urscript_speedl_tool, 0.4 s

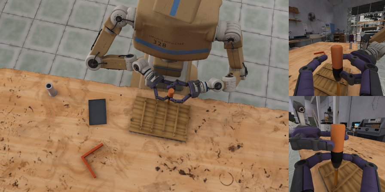R 171 1577 618, 67 5 -74, -74 1 -67, 23, tips 0 -20 130, 0 19 130. L 169 1537 622, -98 0 -21, -21 0 98, 51, tips 0 34 146, 0 -33 146. Base. Camera 1742, 2 93 37, 100 -2 0

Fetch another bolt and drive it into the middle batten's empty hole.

speedl(in_tool([0.000, 0.000, 0.000, 0.00, 0.00, 0.00]), a=5) # right
rq_move(238) # right
set_thumb([0.000, 0.000, 0.000]) # right
set_index([0.000, 0.000, 0.000]) # right
speedl(in_tool([-0.002, 0.001, 0.006, 0.00, 0.00, 0.00]), a=5) # left
rq_move(146) # left
set_thumb([0.000, 0.000, 0.000]) # left
set_index([0.000, 0.000, 0.000]) # left
set_base([0.000, 0.000, 0.000])
